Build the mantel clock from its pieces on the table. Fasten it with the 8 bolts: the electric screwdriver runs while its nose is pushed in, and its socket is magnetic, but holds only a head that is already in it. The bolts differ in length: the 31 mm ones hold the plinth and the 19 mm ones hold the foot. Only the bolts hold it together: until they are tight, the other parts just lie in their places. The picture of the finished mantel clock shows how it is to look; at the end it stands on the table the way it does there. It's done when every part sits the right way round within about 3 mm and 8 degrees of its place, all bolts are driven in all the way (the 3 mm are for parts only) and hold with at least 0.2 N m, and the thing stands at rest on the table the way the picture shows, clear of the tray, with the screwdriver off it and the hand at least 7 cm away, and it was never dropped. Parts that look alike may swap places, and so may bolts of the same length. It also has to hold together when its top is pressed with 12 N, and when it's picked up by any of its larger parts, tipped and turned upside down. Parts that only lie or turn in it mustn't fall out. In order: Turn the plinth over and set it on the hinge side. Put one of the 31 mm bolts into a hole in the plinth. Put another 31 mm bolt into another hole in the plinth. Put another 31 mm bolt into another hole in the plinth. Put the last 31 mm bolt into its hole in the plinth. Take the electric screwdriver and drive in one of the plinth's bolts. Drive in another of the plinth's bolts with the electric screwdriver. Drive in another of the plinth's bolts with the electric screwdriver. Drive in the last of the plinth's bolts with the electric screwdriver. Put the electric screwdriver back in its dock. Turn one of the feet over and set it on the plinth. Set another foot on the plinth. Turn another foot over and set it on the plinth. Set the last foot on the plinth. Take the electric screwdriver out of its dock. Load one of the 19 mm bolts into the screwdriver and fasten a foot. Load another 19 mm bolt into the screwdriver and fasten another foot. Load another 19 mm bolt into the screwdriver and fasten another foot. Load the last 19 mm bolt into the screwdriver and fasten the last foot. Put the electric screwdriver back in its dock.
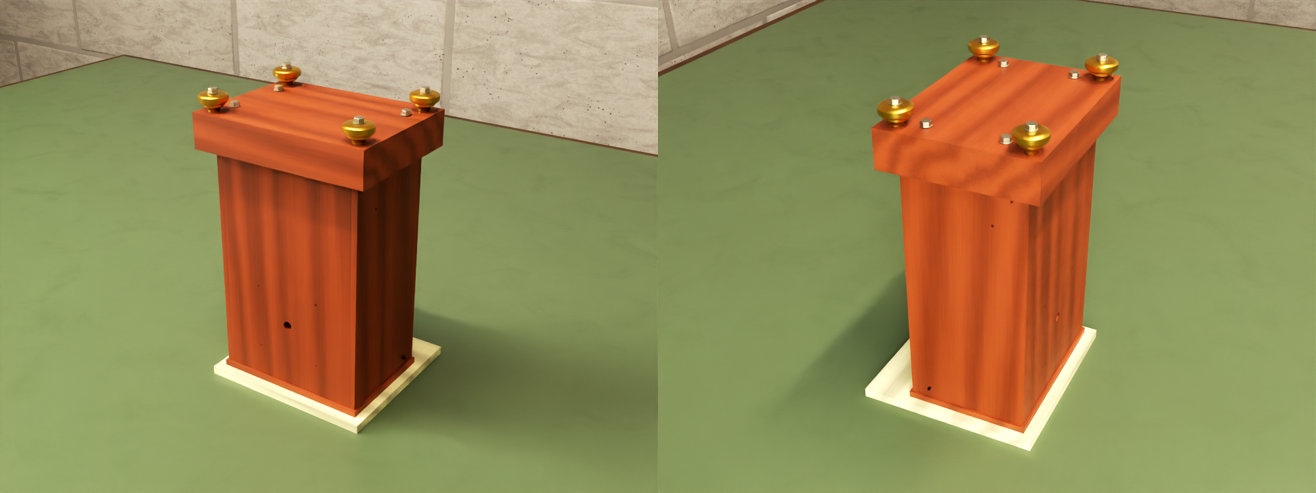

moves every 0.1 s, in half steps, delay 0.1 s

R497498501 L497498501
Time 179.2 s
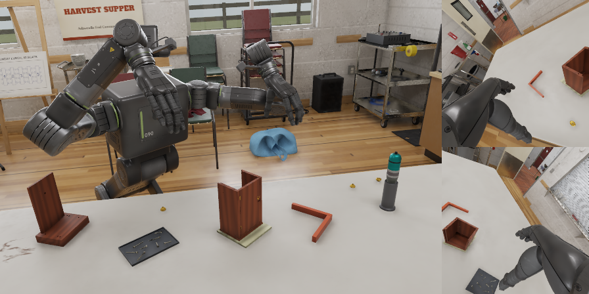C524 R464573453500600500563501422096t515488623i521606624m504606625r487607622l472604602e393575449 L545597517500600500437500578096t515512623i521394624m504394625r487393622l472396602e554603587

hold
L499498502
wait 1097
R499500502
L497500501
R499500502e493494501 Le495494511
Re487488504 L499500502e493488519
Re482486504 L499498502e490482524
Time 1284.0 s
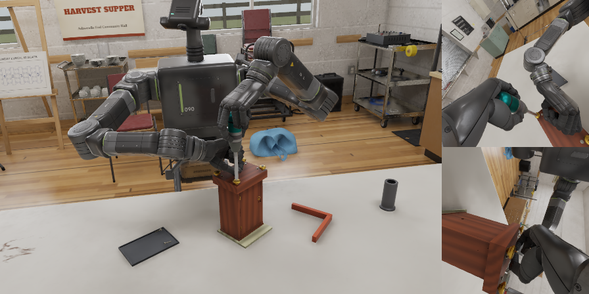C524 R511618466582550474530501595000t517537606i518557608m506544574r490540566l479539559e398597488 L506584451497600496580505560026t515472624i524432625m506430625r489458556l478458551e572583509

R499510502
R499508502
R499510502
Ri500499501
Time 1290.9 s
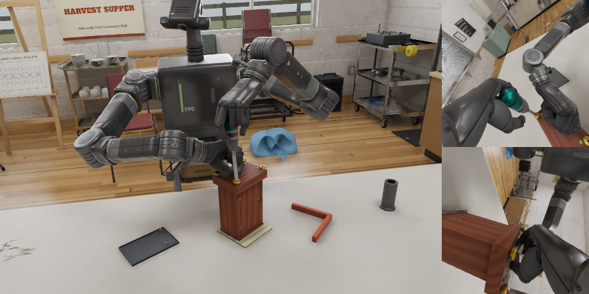C524 R512619466583550474530500595000t517539605i519556607m507544567r490541560l478540554e401605490 L505584453499600492579506561040t515481624i524426626m506425625r490460566l479461560e574584510

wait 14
L497498505
L492496512
L491496513
hold
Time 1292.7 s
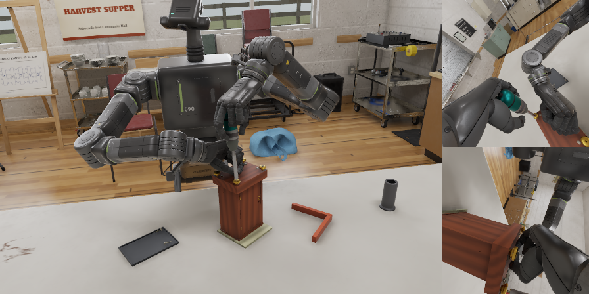C524 R512619466583550474530500595000t517539605i519556607m507544567r490541560l478540554e401605490 L505584454499600491579506561040t515481624i524426626m506425625r490460566l479461560e574584510

hold
hold
hold
Lt500501500i500499500m500499500
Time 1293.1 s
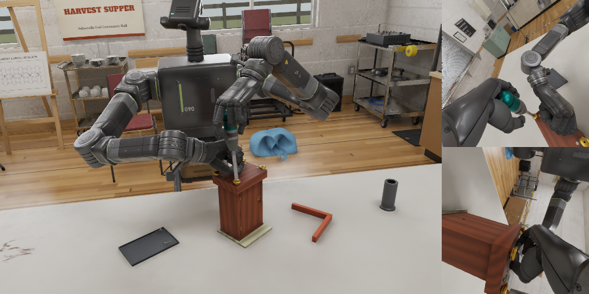C524 R512619466583550474530500595000t517539605i519556607m507544567r490541560l478540554e401605490 L504584455499600492579506561040t515481624i524426626m506425625r490460566l479461560e574584510

hold
Lt500499500i500502500m500502500
Lt500497500
Lt501490499i499505499m500505499r500500498l500499498
Lt501484497i499508498m500507498r500500497l501500497
Ll501500497
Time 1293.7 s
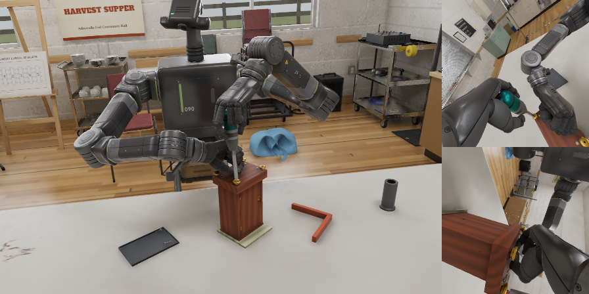C524 R512619466583550474530500595000t517539605i519556607m507544567r490541560l478540554e401605490 L504584455499600492579506561032t516475624i523429625m506428625r490460565l479461559e574584510

Lt501486497i500508499m500508498r500500497l501499497
Lr500500497l501500497
Lt502477492i499512497m499512496l500500498
Lt502476492i498512497m499512496r500499497l500500498
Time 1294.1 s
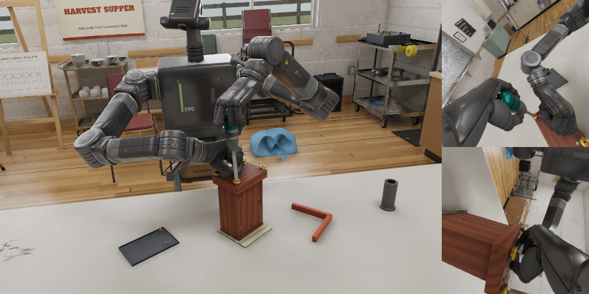C524 R512619466583550474530500595000t517539605i519556607m507544567r490541560l478540554e401605490 L504584455499600492579506561028t516473624i524431625m506430625r490460562l479460555e574584510

Lt502473491i498515496m499515495l500500498
Lt502474491r500499497l500499498
Ll500499498
Lm500513495r500499498
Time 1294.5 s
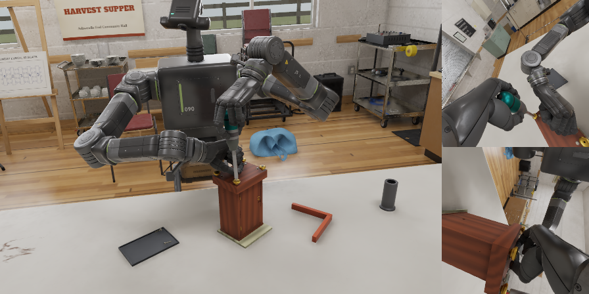C524 R512619466583550474530501595000t517539605i519556607m507544567r490541560l478540554e401605490 L504584455499600492579506561026t516473624i524432625m505431625r490459558l479460552e574584510

Ll500499499
Lr500499499
Lr500499499l500499499
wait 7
Lt502473490
hold
hold
L498500499502500501500
L499500497504500502500
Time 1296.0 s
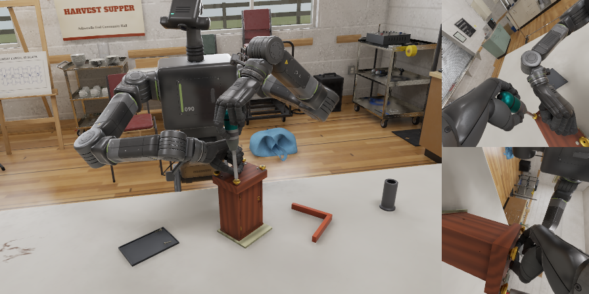C524 R512619466583550474530500595000t517539605i519556607m507544567r490541560l478540554e401605490 L504584455499600492579506561026t515473624i524432625m506431625r490457556l478458551e574584510

L503498495506500501500
L505500491508500502500
L504500488509500505500
L504500488509500505500
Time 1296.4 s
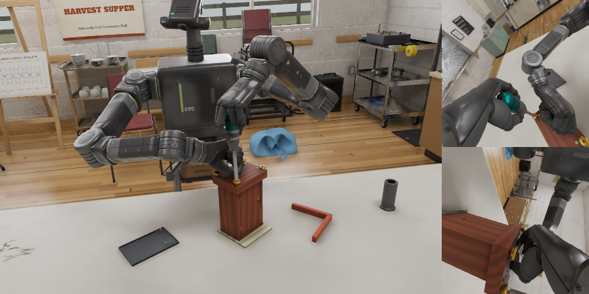C524 R512619466583550474530501595000t517539605i519556607m507544567r490541560l478540554e401605490 L505584454497600496579505561026t515473624i524432625m506431625r490457556l478458551e573583509

L504500488510500503500
L503502490510500503500
L503502495507498504500
L502502496
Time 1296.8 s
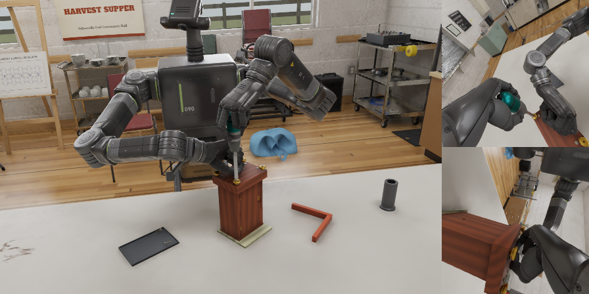C524 R512619466583550474530500595000t517539605i519556607m507544567r490541560l478540554e401605490 L506584451494600503579503561026t515473624i524432625m506431625r490457556l478458551e571583508

L501502498502500501500
hold
hold
hold
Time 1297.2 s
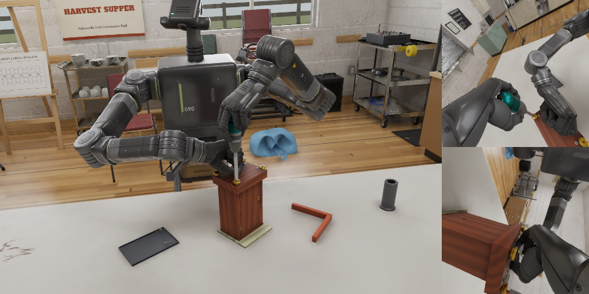C524 R512619466583550474530501595000t517539605i519556607m507544567r490541560l478540554e401605490 L506584451493600505579503562026t515473624i524432625m506431625r490457556l478458551e570583508

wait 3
L499504502
hold
L499506502
L499506502
L499506502
L499506502501502498500
L499508502
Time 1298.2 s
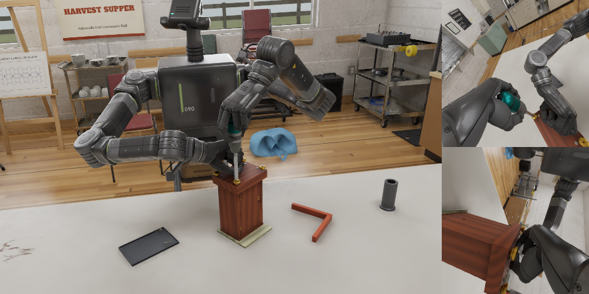C524 R512619466583550474530501595000t517539605i519556607m507544567r490541560l478540554e401605490 L506584451493600505579503562026t516473624i524432625m506431625r490457556l478458551e570583508

hold
hold
hold
L499508502
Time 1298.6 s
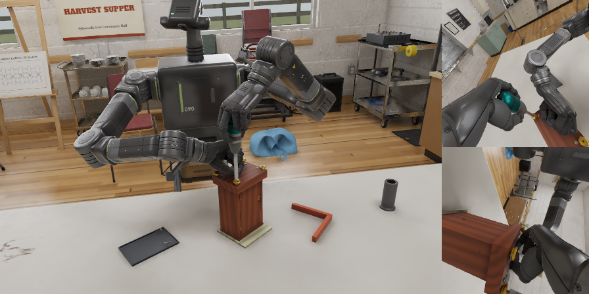C524 R512619466583550474530501595000t517539605i519556607m507544567r490541560l478540554e401605490 L506584451493600505579502561026t516473624i524432625m506431625r490457556l478458551e570583508

hold
hold
hold
L500506500500502500500
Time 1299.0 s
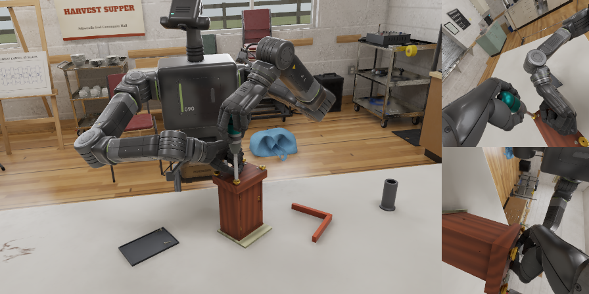C524 R512619466583550474530501595000t517539605i519556607m507544567r490541560l478540554e401605490 L506585451493600505579502561026t516473624i524432625m506431625r490457556l478458551e570583508

hold
hold
hold
hold
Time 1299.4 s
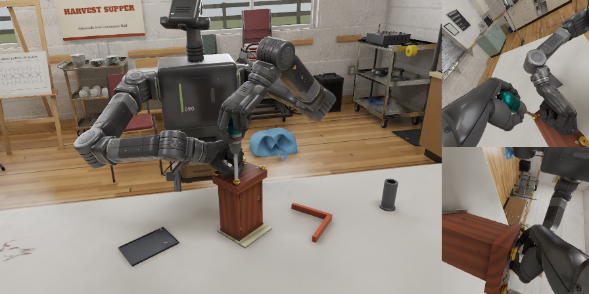C524 R512619466583550474530500595000t517539605i519556606m507544567r490541560l478540554e401605490 L506585451493600505580503560026t516473624i524432625m506431625r490457556l478458551e570583508

hold
L499506502m501513496
hold
hold
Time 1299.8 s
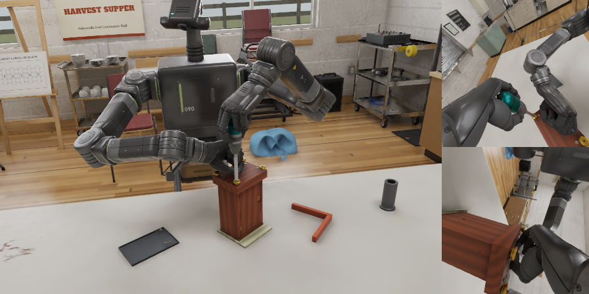C524 R512619466583550474530500595000t517539605i519556606m507544567r490541560l478540554e401605490 L506585451493600505580503560026t516473624i524432625m506431625r490457556l478458551e570583508

L499506502
L499506502501502498500
hold
Lt503473490
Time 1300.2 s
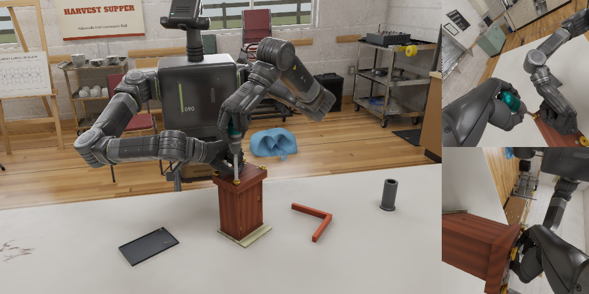C524 R512619466583550474530501595000t517539605i519556606m507544567r490541560l478540554e401605490 L506585451494600505580502560026t515473624i524432625m507431625r490457556l478458551e570583508

L499506502
hold
hold
L499506502
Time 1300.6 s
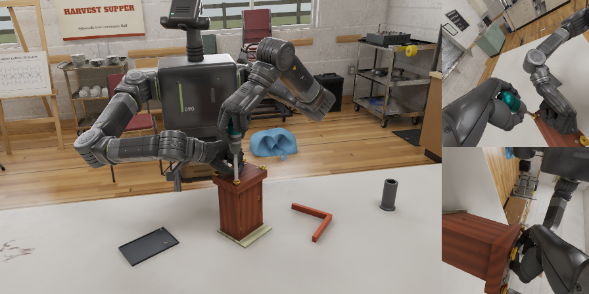C524 R512619466583550474530500595000t517539605i519556606m507544567r490541560l478540554e401605490 L506585451494600505580502560026t516473624i524432625m507431625r490457556l478458551e570583508

hold
L499508502
L499508502500502500500
hold
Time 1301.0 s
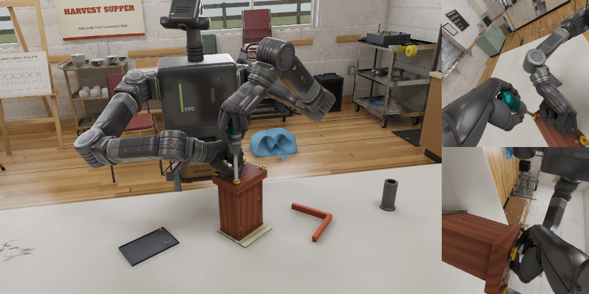C524 R512619466583550474530501595000t517539605i519556606m507544567r490541560l478540554e401605490 L506585451494600505580502560026t516473624i524432625m507431625r490457556l478458551e570584508

hold
hold
hold
hold
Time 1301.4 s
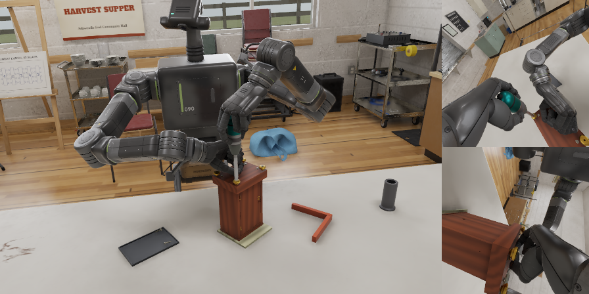C524 R512619466583550474530500595000t517539605i519556606m507544567r490541560l478540554e401605490 L506585451493600505581503559026t516473624i524432625m507431625r490457556l478458551e570584508

hold
hold
L499506502
Li497515495
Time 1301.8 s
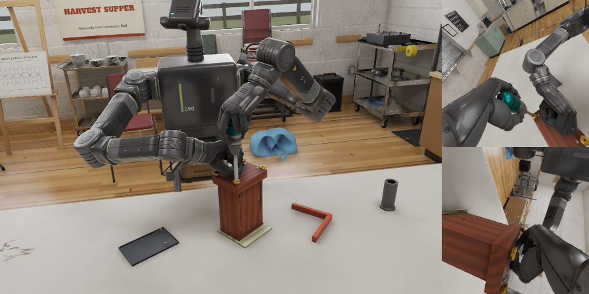C524 R512619466583550474530500595000t517539605i519556606m507544567r490541560l478540554e401605490 L506585451493600505581503559026t518473624i524432625m507431625r490457556l478458551e570584508

L499506502t495475491i498512496m499513495
L499506502500502500500t493476491
hold
Lt490476491
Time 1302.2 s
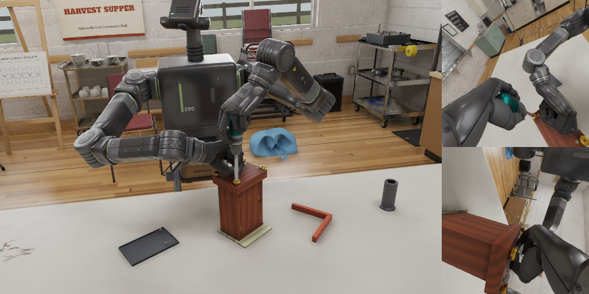C524 R512619466583550474530500595000t517539605i519556606m507544567r490541560l478540554e401605490 L506586451493600505581503559022t524470623i523434624m506432624r490457556l478458551e570584508

L502504501501502498500t489478492i499510497m500513495
hold
L500506500t488478491i499509497
hold
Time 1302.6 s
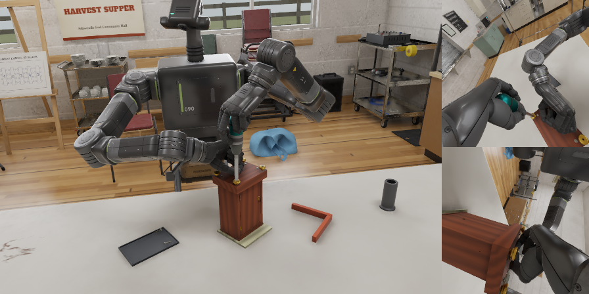C524 R512619466583550474530501595000t517539605i519556607m507544567r490541560l478540554e401605490 L506586451493600506581502558020t523469623i523436624m506432624r490457556l478458551e570584508

Lt487478491m501514495
Lt486480492r500499500
Lt485480492
hold
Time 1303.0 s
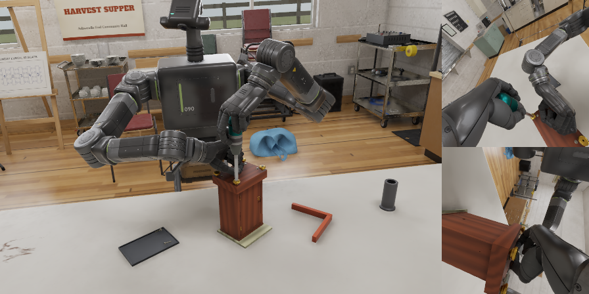C524 R512619466583550474530501595000t517539605i519556607m507544567r490541560l478540554e401605490 L505586451493600506581502558020t524468623i523436624m506431625r490457556l478458551e570584508

Lt484479492
L503506499499502497500
L500498500500500500500t484479491i499508498
Li499509498
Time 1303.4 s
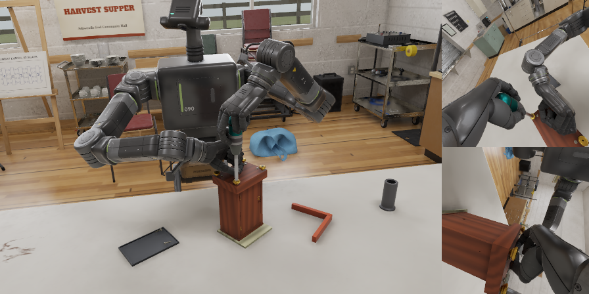C524 R512619466583550474530501595000t517539605i519556607m507544567r490541560l478540554e401605490 L505586451493600506581502558019t523467623i523436624m507430625r490457555l478458551e570584508

Li499507498
hold
hold
hold
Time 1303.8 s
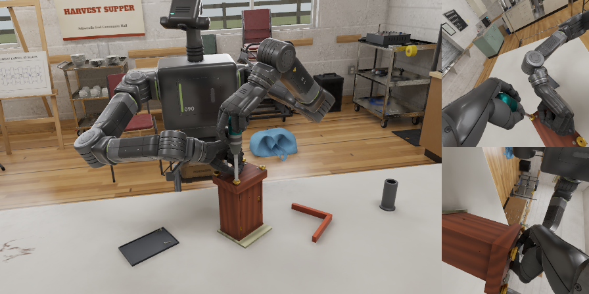C524 R512619466583550474530501595000t517539605i519556607m507544567r490541560l478540554e401605490 L505585451492599508581502559019t521468623i523438624m508430625r490456556l478458551e570584508

Li499505498
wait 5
Ri500499500l500500501
hold
hold
Rm500500501
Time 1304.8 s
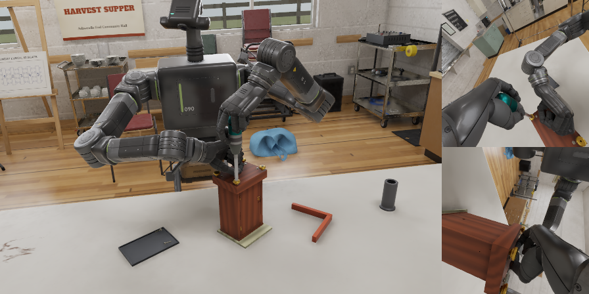C524 R512619466583550474530501595000t517539605i519556607m507544567r490541560l478540555e401605490 L505585451492599508581502559019t521468623i523438624m508430625r490456556l478458551e570584508

Li500505499
hold
Li499504499
hold
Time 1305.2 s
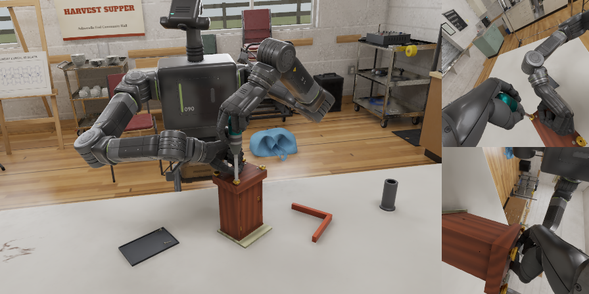C524 R512619466583550474530501595000t517539605i519556607m507544568r490541560l478540555e401605490 L505585451492599508581502559019t521468623i524438624m508430625r490456556l478458551e570584508

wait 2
L501500503i500504499
hold
L500500500t486479491
Lt495488496i499502499m499510496
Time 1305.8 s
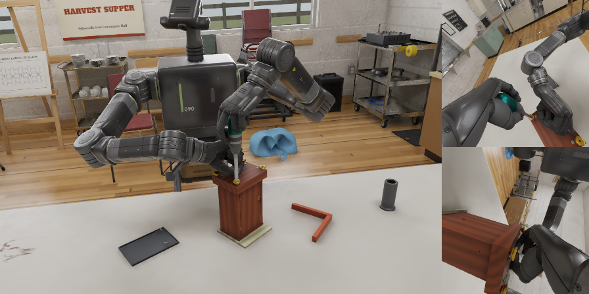C524 R512619466583550474530501595000t517539605i519556607m507544568r490541560l478540555e401605490 L505585452492599508581502558019t520469623i524438624m508430625r490456556l478458551e570584508

Lt499498500i499500500m500502500
Lt500501500i500499500m500499500
L502500501t499501500i500498500m500498500
Lt498502500i500498500m500498500
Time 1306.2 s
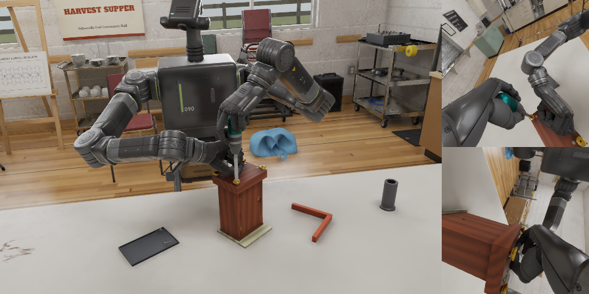C524 R512619466583550474530500595000t517539605i519556607m507544568r490541560l478540555e401605490 L505585452492599507581502559022t522470623i524437624m508429625r490456556l478458551e570584508

Li500498500
Lt498505500i500495500m500496500r500500501
Lt495507501i499493501m499497500r500501502l500501501
Lt494508501i499492501r500502506l501502505
